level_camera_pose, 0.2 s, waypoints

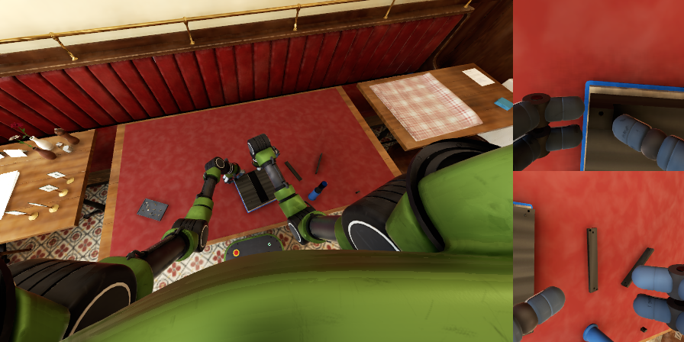R 80 778 453, 50 76 41, 59 -65 48, 47, tips 0 -32 130, 12 31 131, -12 32 131. L -128 942 414, 2 100 1, 91 -2 42, 20, tips 0 19 129, 12 -18 131, -12 -18 131. Base. Camera 1737, 0 90 44, 100 0 0
R520694363550576541559435548047t500500500i500500500m500500500 L468736354502600501591498542020t500500500i500500500m500500500 B500500500

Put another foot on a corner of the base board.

R520695363550576541559435548047m500499500 L468736354502600501591498542022t500501500i500499500m500499500
